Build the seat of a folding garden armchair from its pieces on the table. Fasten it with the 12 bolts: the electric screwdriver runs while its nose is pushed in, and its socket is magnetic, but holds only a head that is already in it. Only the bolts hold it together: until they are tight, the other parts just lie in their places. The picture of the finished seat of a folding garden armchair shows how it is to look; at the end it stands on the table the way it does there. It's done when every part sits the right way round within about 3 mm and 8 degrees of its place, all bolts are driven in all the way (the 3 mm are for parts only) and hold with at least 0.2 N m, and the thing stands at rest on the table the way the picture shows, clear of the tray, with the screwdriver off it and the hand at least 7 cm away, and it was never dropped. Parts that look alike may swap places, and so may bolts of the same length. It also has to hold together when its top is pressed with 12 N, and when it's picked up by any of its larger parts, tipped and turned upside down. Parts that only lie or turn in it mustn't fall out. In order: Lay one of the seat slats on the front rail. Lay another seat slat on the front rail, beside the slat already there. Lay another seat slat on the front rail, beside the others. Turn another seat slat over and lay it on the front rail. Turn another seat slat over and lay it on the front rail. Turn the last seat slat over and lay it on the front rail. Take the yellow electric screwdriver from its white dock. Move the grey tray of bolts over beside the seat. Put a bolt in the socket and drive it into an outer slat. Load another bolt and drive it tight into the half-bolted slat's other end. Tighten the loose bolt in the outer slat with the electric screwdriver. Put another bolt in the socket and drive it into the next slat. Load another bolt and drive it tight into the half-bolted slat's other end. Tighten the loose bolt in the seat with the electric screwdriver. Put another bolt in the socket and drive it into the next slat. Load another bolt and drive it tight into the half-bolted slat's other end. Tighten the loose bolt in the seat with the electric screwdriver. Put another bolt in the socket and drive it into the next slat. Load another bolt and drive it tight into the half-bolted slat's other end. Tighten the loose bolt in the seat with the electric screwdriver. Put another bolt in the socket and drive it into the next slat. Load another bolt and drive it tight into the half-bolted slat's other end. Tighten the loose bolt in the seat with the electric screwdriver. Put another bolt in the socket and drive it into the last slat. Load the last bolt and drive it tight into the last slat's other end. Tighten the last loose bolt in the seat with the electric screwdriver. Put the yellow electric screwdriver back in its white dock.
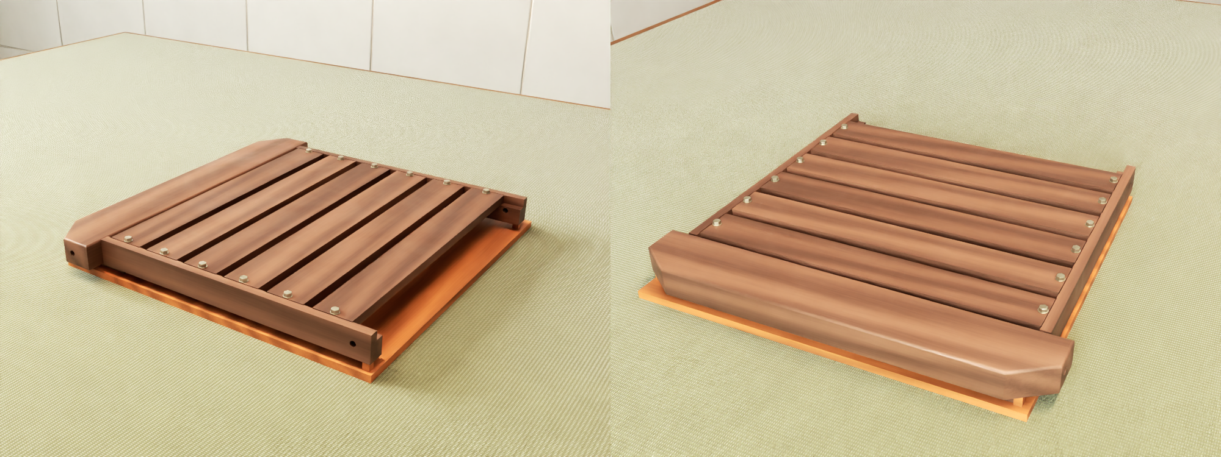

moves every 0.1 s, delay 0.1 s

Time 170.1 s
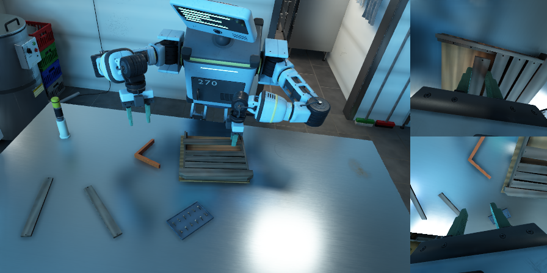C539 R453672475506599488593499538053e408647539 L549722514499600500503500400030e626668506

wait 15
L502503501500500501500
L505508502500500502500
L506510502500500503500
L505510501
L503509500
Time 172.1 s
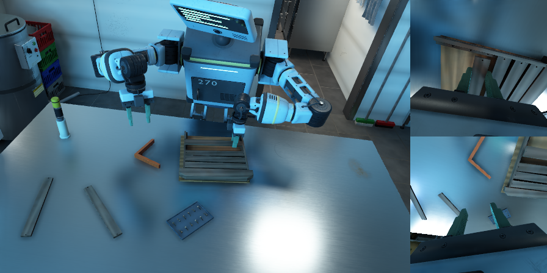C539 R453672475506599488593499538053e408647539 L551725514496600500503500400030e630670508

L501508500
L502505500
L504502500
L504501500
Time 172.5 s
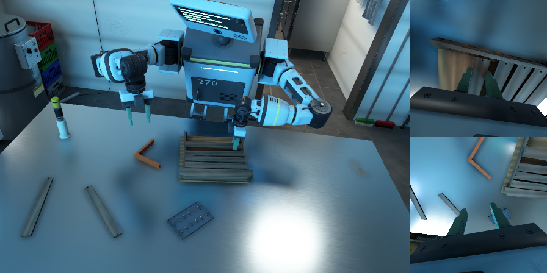C539 R453672475506599488593499538053e408647539 L552728514496600500503500400030e631671509

hold
L501502500500500498500
L501503500500500497500
L501503500500500497500
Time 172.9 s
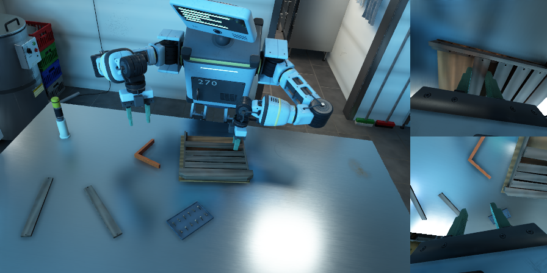C539 R453672475506599488593499538053e408647539 L552728514497600500503500400030e630672509

L501503500500500498500
hold
hold
L500502500500500499500
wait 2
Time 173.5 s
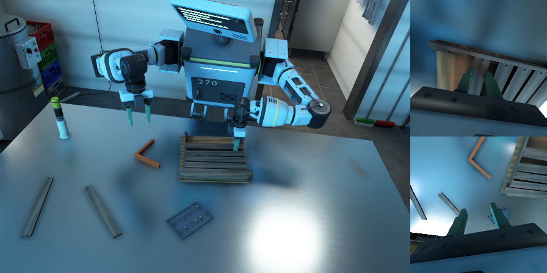C539 R453672475506599488593499538053e408647539 L552729514499600499503499400030e629672508

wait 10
L500502500500500499514
L500502500500500499506
hold
hold
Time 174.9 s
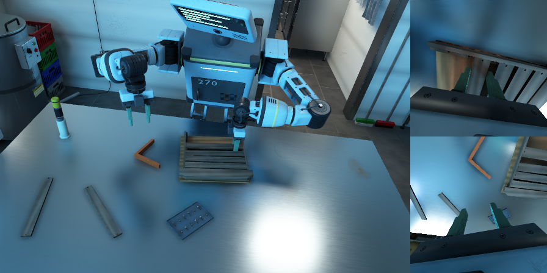C539 R453672475506599488593499538053e408647539 L552729514500600499503499400036e629672508

L500499500
hold
L497499500
L489499499498500500500
L480499498495500500500
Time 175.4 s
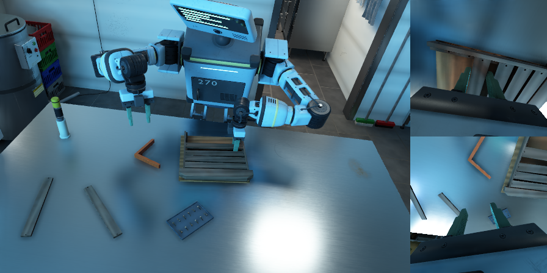C539 R453672475506599488593499538053e408647539 L551729514500600499503499400036e627672507

L473498499493500500500
L468498499492500499500
L465497499491500499500
L466497498491500500500e460497490
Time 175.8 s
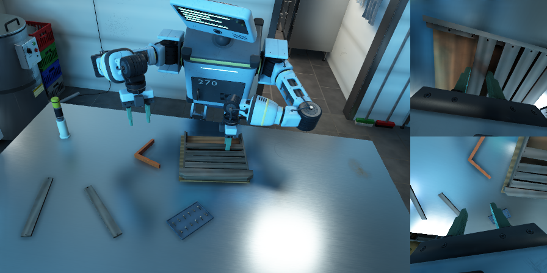C539 R453672475506599488593499538053e408647539 L539728514501599489503489401036e612673502

L472498499493500500500
L480499498495500500500
L490500496
L497500494
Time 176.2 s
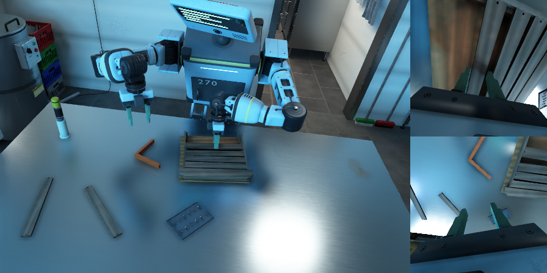C539 R453672475506599488593499538053e408647539 L528727513501598479503479402036e601672500

L500500494
L500500494
L500500495
L500500496
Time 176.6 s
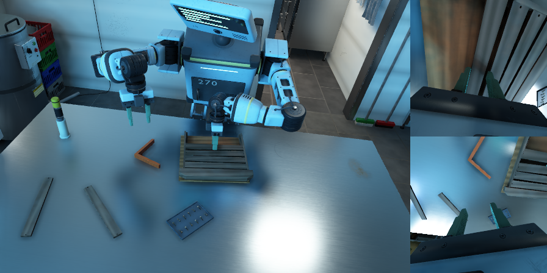C539 R453672475506599488593499538053e408647539 L528727510501598480503480402036e602672500

hold
L501499500
L502494501
L504488502501500500500
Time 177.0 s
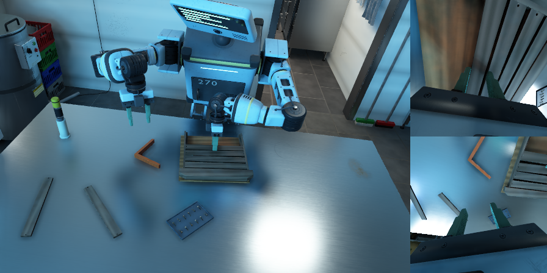C539 R453672475506599488593499538053e408647539 L529727510501598480503480402036e602671500

L512484501504500500500
L521481501508500500500
L528478500511500501500
L529478500511500501500
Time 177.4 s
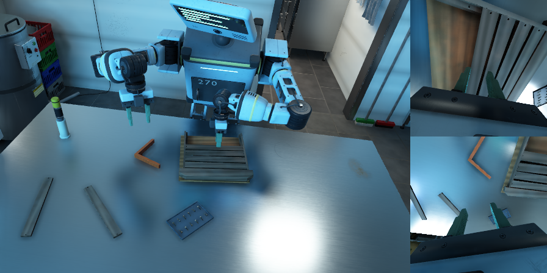C539 R453672475506599488593499538053e408647539 L535719510500599487503487401036e612668501

L524483500509500500500
L516488501507500500500
L507494500
hold
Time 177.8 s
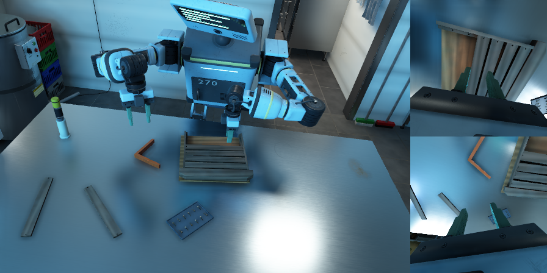C539 R453672475506599488593499538053e408647539 L544712510499600500503500400036e620665503

hold
hold
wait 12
L501500500
hold
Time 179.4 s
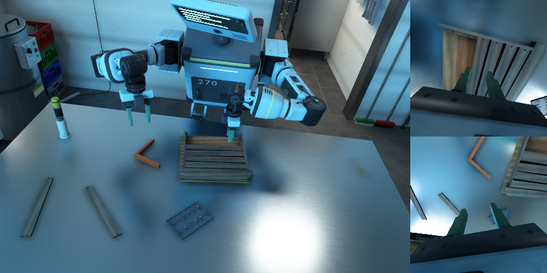C539 R453672475506599488593499538053e408647539 L544713510500600500503500400036e620665503

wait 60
B500500501
B503497510
B508492527
B513487545
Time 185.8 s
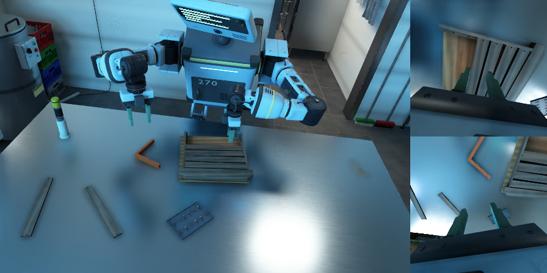C539 R455672473506599487592500539053e409647534 L545712510500600499505499400036e622665505

B517483557
B519482561
B518483558
B514487547
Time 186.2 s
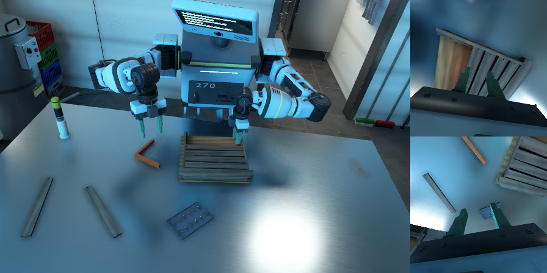C539 R471672454508599489584499554053e416647506 L553713506500600499521500402036e631665515

B509491531
hold
hold
hold
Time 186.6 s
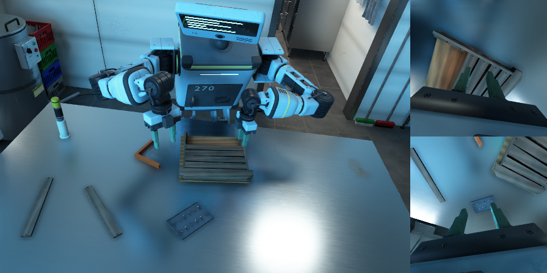C539 R479672447509599490580499560053e419647498 L557713505500600500528500404036e633665518

hold
hold
hold
hold
